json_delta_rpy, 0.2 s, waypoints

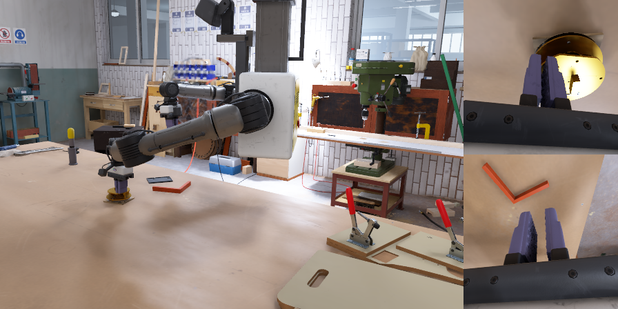R 490 -330 264, -8 3 -100, -34 -94 0, 14. L 585 3 61, 0 0 -100, 92 -39 0, 5. Base. Camera -161 1422 557, 20 -95 -22, -98 -21 1

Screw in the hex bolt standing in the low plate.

{"right": {"position": {"x": -0.1, "y": 0.1, "z": 0.0}}, "left": {"position": {"x": 5.1, "y": -3.7, "z": 0.0}, "rotation": {"roll": 0.0, "pitch": -0.2, "yaw": -24.4}, "grip": 0.06}, "base": {"forward": 0.0, "left": 0.1, "turn_left": 0.0}}
